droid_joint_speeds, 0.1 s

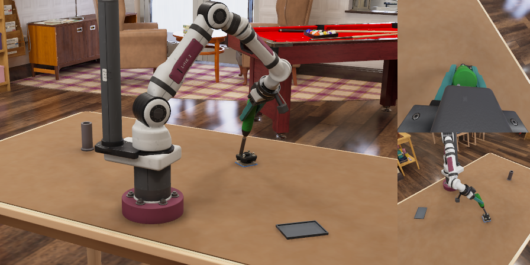R joints 34 31 101 33 70 -151, 435 -93 186, 40 56 -73, 88 -46 12, 32. Camera -1351 -843 701, 85 44 -28, 46 -89 1

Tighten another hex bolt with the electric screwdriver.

[-0.28, -0.03, -0.32, -0.32, -0.11, 0.75, 1.00]
